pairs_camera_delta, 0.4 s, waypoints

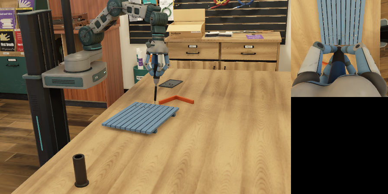R 53 -118 1723, -4 99 13, -28 -13 95, 24, tips 0 -22 155, 20 0 155, 0 21 155, -21 0 155. Base. Camera 1400, -5 -94 -32

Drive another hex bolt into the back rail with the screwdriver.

position x=+0 y=+5 z=-8 rotation rx=-1.3 ry=-1.4 rz=+0.4 grip=-15 thumb thumb_x=-1 thumb_y=+21 thumb_z=-11 index index_x=-27 index_y=-1 index_z=-16 middle middle_x=-6 middle_y=-32 middle_z=-21 ring ring_x=+34 ring_y=-1 ring_z=-23 | base forward=+0 left=+0 turn_left=+0.0
